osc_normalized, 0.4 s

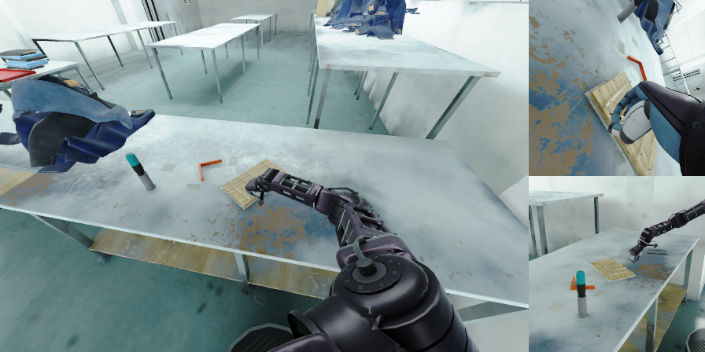R 560 -299 70, 6 -22 -97, 91 41 -3, 0, tips 15 33 90, 16 44 92, 6 36 60, -8 34 54, -18 33 48. Base. Head -34 44. Camera 119 -49 693, 59 -40 -70, -56 -83 0

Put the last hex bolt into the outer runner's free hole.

[0.103, 0.020, 0.012, -0.401, -0.148, -0.020, 1.00, 0.000, 0.000, 0.000, 0.000, 0.000, 0.000, 0.000, 0.006, 0.005, 0.000, 0.000, 0.000, 0.000, 0.000, 0.000, 0.000, 0.000, 0.000, 0.000, 0.000]
